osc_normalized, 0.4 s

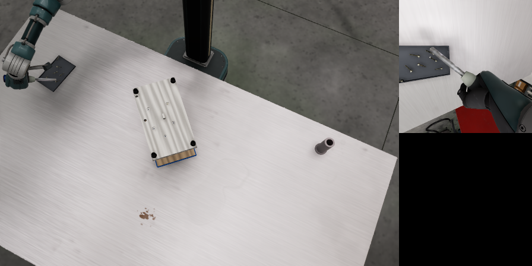R 619 -458 91, -42 -74 -52, 65 15 -74, 0, tips 35 64 102, 20 38 68, 5 37 68, -9 33 63, -22 31 61. Base. Camera 885 477 1310, -28 -13 -95, -44 90 1

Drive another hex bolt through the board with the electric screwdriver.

[-0.435, -0.318, -0.140, 0.032, 0.205, -0.442, 1.00, 0.000, 0.000, 0.000, 0.000, 0.000, 0.000, 0.000, 0.000, 0.000, 0.000, 0.000, 0.000, 0.000, 0.000, 0.000, 0.000, 0.000, 0.000]
